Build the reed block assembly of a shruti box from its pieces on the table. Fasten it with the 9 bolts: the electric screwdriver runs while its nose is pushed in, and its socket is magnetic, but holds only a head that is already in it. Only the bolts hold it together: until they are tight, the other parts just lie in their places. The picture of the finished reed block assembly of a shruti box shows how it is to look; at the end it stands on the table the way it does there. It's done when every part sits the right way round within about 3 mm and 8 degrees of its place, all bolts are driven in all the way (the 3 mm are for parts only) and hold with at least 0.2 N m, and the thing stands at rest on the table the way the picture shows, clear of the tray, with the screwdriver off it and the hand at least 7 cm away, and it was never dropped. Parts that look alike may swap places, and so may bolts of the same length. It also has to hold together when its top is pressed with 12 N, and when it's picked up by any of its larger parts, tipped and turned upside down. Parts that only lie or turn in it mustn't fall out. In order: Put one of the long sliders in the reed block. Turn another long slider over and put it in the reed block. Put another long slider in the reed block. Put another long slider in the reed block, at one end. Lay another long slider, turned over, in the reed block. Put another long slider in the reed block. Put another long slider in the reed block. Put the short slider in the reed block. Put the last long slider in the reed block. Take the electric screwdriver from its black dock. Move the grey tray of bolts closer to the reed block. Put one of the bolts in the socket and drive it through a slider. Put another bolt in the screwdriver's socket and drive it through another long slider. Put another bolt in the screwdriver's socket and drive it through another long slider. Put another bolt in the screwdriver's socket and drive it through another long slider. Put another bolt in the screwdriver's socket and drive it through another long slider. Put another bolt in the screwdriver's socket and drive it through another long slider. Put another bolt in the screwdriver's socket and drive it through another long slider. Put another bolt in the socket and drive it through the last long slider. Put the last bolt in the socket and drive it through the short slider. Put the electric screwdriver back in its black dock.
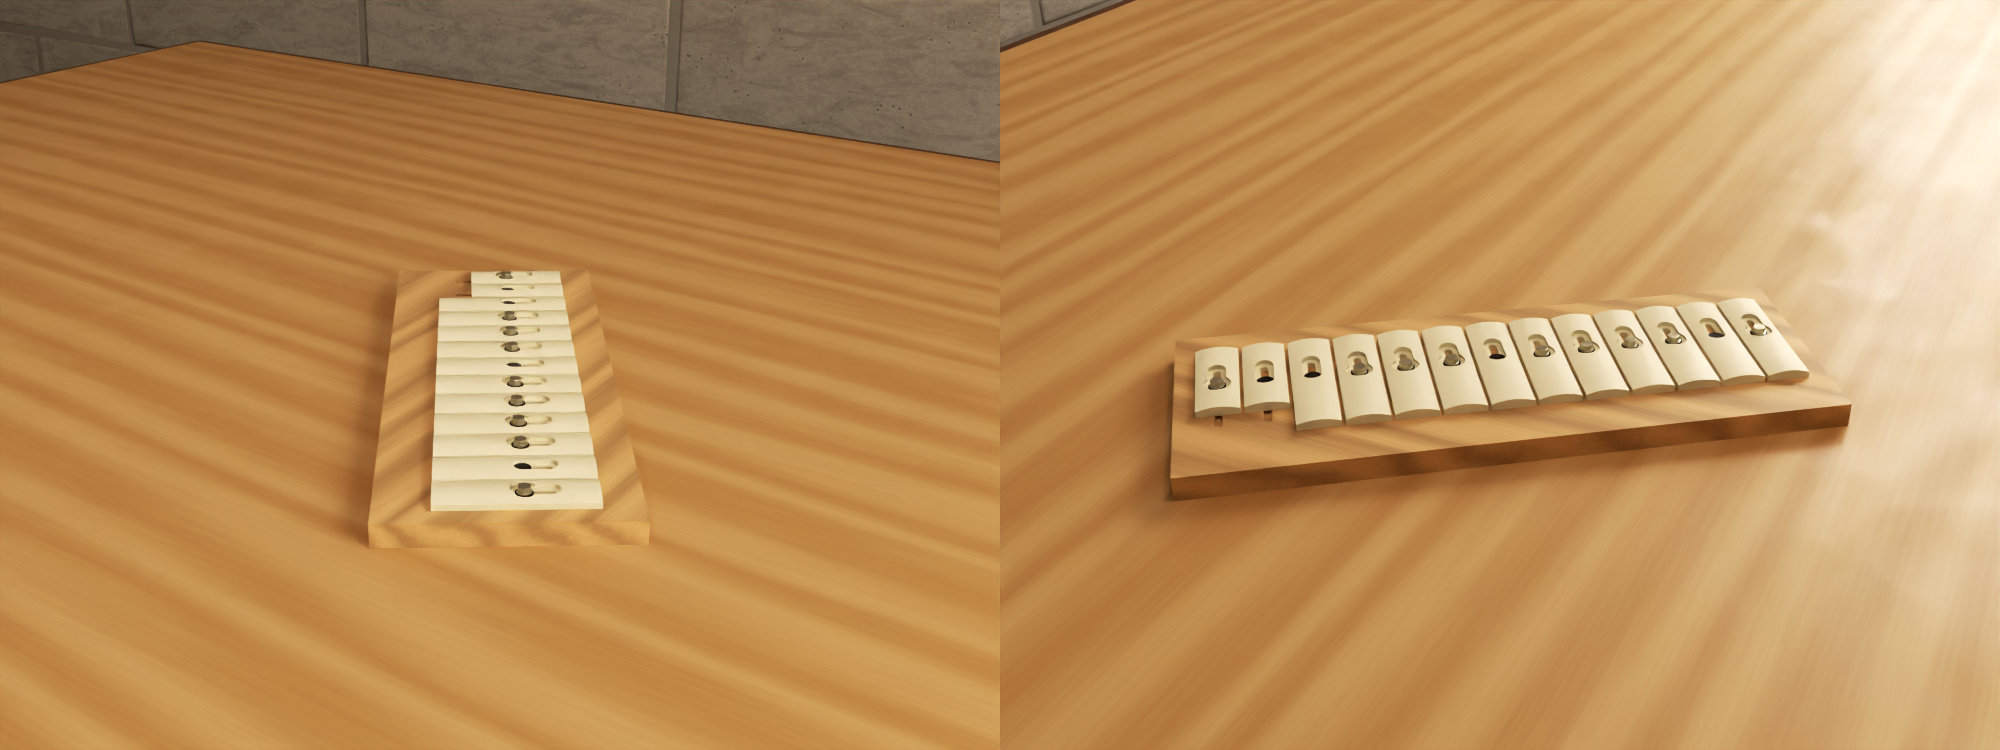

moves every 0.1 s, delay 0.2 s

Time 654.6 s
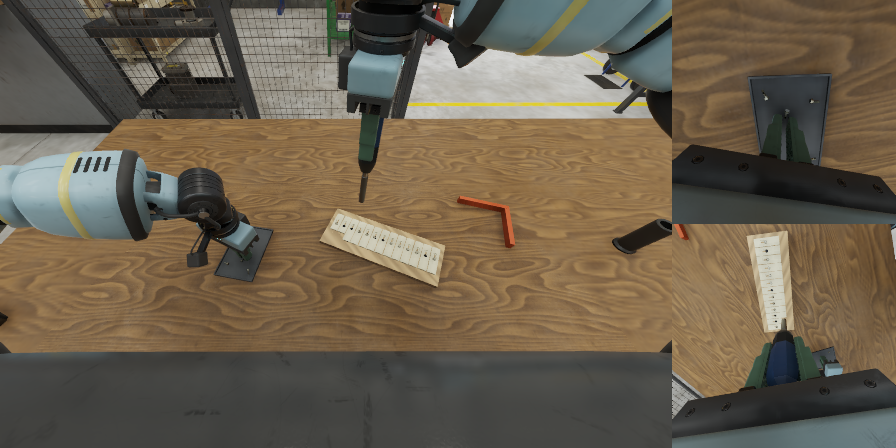C555 R511553320500600500471500404029e581517293 L442625310500600499410501544008e380540277 E500555

L500500500500500500503
L500500500500500500503
L500500500500500500503
L500500500500500500496
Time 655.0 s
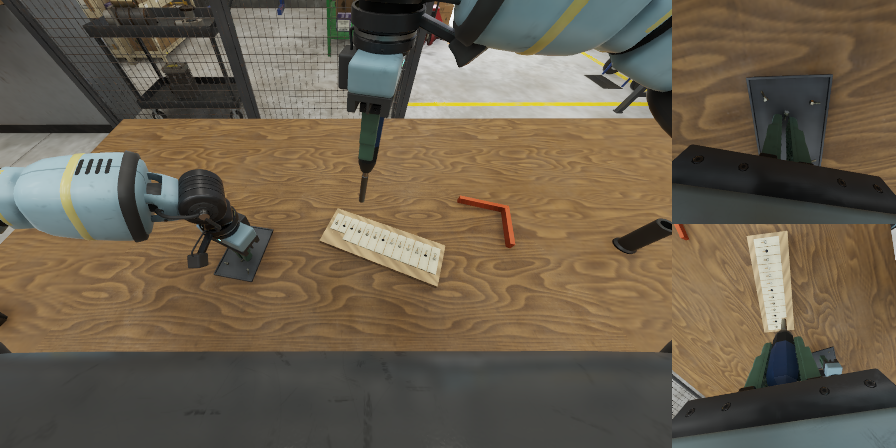C555 R511553320500600500471500404029e581517293 L442625310500600499410501544011e379540276 E500555

hold
hold
hold
hold
